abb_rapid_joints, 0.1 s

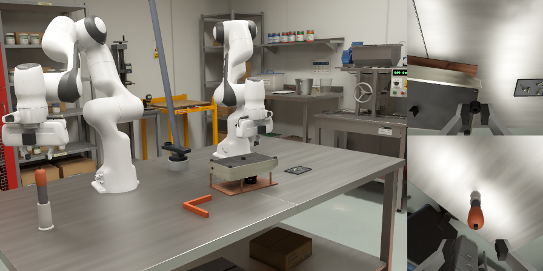R joints -2 -25 -61 145 -29 52 4, 258 -745 1006, 0 0 -100, 71 71 0, 55. L joints 24 -11 11 161 4 29 31, 367 151 918, 0 0 -100, 0 100 0, 14. Camera 1541 -1150 1297, -75 64 -19, 65 76 -3
T_ROB_R: MoveAbsJ [-1.9,-25.3,-60.7,145.4,-28.8,51.5,3.8], vmax, fine, tool0;
T_ROB_R: g_MoveTo 55.2;
T_ROB_L: MoveAbsJ [23.7,-10.7,11.4,161.2,4.3,29.3,31.2], vmax, fine, tool0;
T_ROB_L: g_MoveTo 14.3;

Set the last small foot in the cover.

T_ROB_L: MoveAbsJ [23.4,-8.8,11.7,161.3,3.5,27.4,31.7], vmax, fine, tool0;
T_ROB_L: g_MoveTo 0.0;
